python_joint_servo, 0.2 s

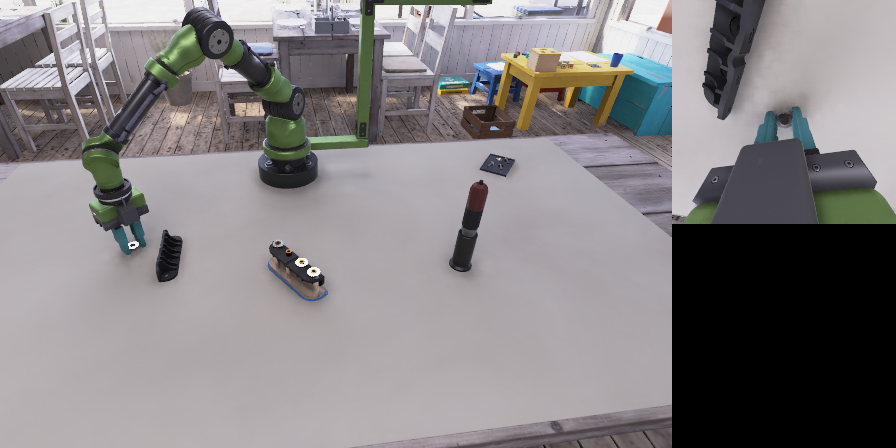R joints 33 44 -23 93 7 55 -122, 298 -359 13, 0 0 -100, 66 -75 0, 24. Camera 1067 -12 604, -80 11 -60, 13 99 1
arm.servo_j([0.584, 0.765, -0.408, 1.631, 0.125, 0.964, -2.127])
arm.gripper.move(0.024)

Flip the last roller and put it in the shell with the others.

arm.servo_j([0.547, 0.724, -0.428, 1.652, 0.110, 0.990, -2.109])
arm.gripper.move(0.000)
